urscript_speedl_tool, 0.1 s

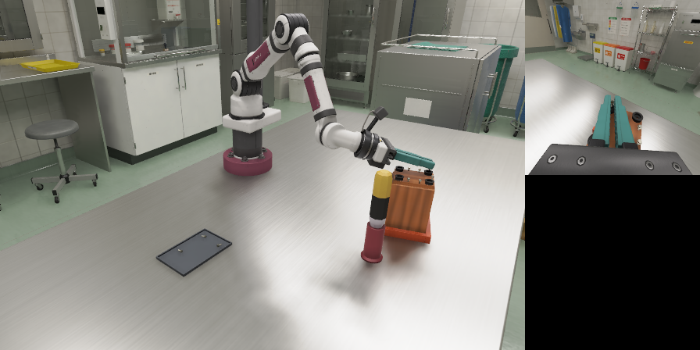R 391 356 813, 96 28 -6, -6 -1 -100, 6. Camera 530, 0 43 90, 100 0 0

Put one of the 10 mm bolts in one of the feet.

speedl(in_tool([-0.008, -0.005, 0.007, 0.00, -0.04, 0.00]), a=5)
rq_move(255)
